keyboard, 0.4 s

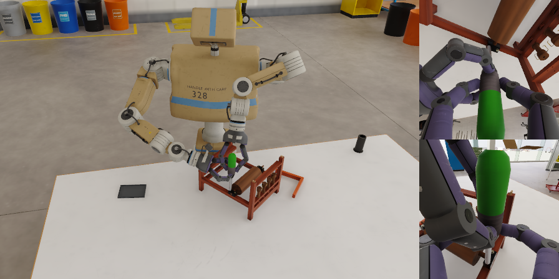R 98 825 982, 94 25 -24, -24 0 -97, 23, tips 0 -20 129, 0 20 129. L 88 803 987, -11 91 -40, 97 1 -25, 23, tips 0 21 145, 0 -19 145. Base. Camera 1006, 0 56 83, 100 -1 0

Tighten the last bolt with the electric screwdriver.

R> x15 L> f1 x15
